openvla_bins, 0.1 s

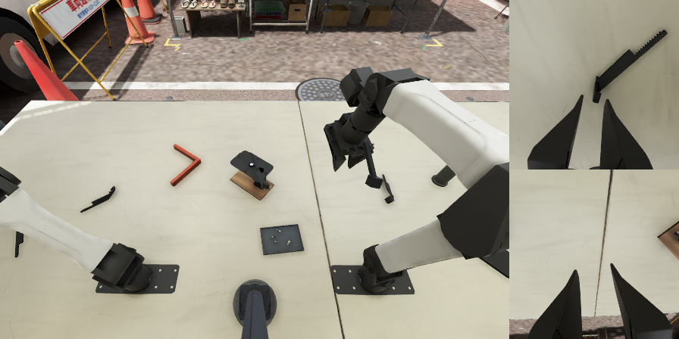R 238 -8 614, -7 41 91, -97 18 -15, 40. L -690 134 643, -12 54 83, -50 69 -52, 27. Camera 639, 0 -62 -78

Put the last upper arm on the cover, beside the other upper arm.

128 128 128 128 128 128 136 128 128 128 128 127 128 91
